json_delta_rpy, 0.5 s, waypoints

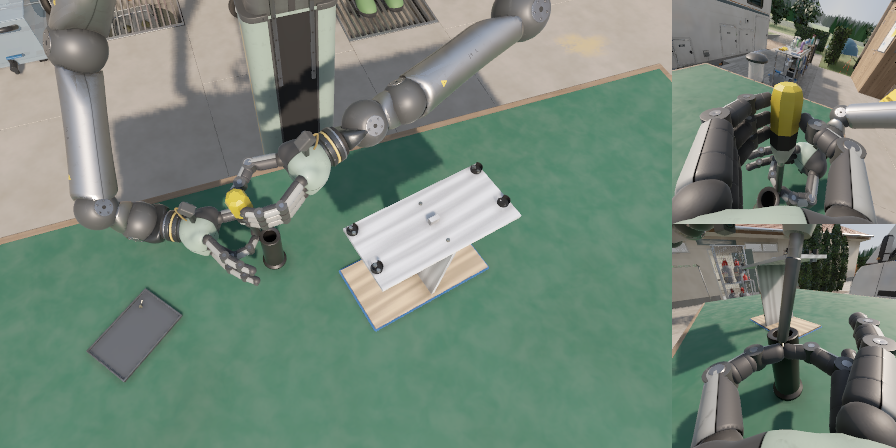R 435 -217 852, 46 89 2, 89 -46 0, 0, tips 0 -9 128, 23 78 145, 0 5 130, -23 77 145. L 458 -227 1010, 29 -95 -14, -94 -31 14, 27, tips 0 24 145, 23 -20 146, 0 -20 146, -23 -20 147. Base. Camera 863 -233 1634, -46 18 -87, 33 94 2

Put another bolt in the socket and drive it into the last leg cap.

{"right": {"position": {"x": 0.0, "y": 0.3, "z": 0.3}, "thumb": {"thumb_x": 0.0, "thumb_y": 3.4, "thumb_z": -1.4}, "index": {"index_x": 0.0, "index_y": -0.3, "index_z": 0.1}, "middle": {"middle_x": 0.0, "middle_y": -6.9, "middle_z": -4.8}, "ring": {"ring_x": 0.0, "ring_y": -0.1, "ring_z": 0.1}}, "left": {"position": {"x": -8.8, "y": 5.2, "z": 0.0}, "rotation": {"roll": -1.1, "pitch": -2.4, "yaw": 0.0}, "grip": 0.10, "thumb": {"thumb_x": 0.0, "thumb_y": -24.7, "thumb_z": -10.2}, "index": {"index_x": 0.0, "index_y": 13.0, "index_z": -4.2}, "middle": {"middle_x": 0.0, "middle_y": 13.2, "middle_z": -4.3}, "ring": {"ring_x": 0.0, "ring_y": 13.9, "ring_z": -5.0}}, "base": {"forward": 0.1, "left": -0.1, "turn_left": 0.0}}
